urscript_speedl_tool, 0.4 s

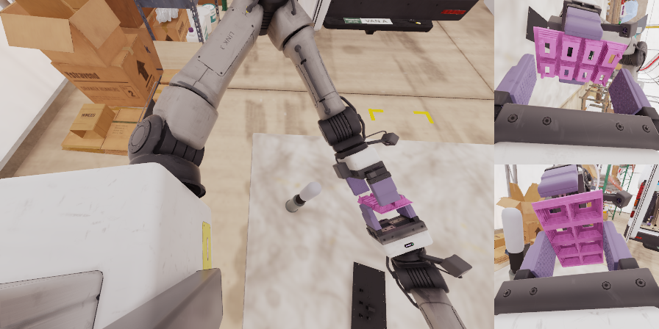R 316 389 77, -43 -35 84, 89 -31 32, 60. L 292 378 104, 43 34 -84, -15 -89 -43, 94. Base. Camera 1375, 0 91 42, 100 0 0

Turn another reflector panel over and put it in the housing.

speedl(in_tool([0.000, 0.000, 0.000, 0.00, 0.00, 0.00]), a=5) # right
rq_move(106) # right
speedl(in_tool([0.000, 0.000, 0.010, 0.00, 0.00, 0.00]), a=5) # left
rq_move(0) # left
set_base([0.000, 0.000, 0.000])
